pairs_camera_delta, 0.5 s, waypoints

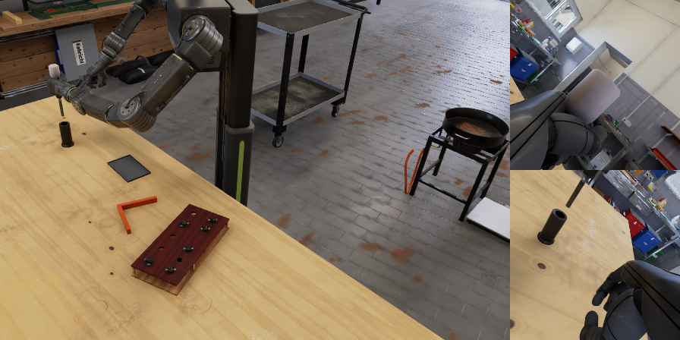R -654 -340 1952, -8 82 57, -84 25 -48, 2, tips 14 29 90, 15 50 92, 5 37 62, -8 34 55, -18 33 50. L -730 -355 1736, -27 -62 74, 94 0 34, 0, tips 30 -54 86, 17 -31 58, 4 -29 58, -8 -26 55, -18 -25 53. Base. Camera 1787, 8 -82 -57

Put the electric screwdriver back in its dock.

R: position x=+0 y=+0 z=+0 grip=-1 thumb thumb_x=+1 thumb_y=+0 thumb_z=+0 index index_x=+0 index_y=+0 index_z=+0 middle middle_x=-1 middle_y=+0 middle_z=+0 ring ring_x=+0 ring_y=+0 ring_z=+0 little little_x=+0 little_y=+0 little_z=+0 | L: position x=-1 y=+17 z=+9 rotation rx=-0.3 ry=+0.0 rz=-0.1 thumb thumb_x=-1 thumb_y=-2 thumb_z=-1 index index_x=+1 index_y=-9 index_z=-12 middle middle_x=+0 middle_y=-8 middle_z=-11 ring ring_x=+0 ring_y=-9 ring_z=-13 little little_x=+0 little_y=-9 little_z=-14 | base forward=+0 left=+0 turn_left=+0.0
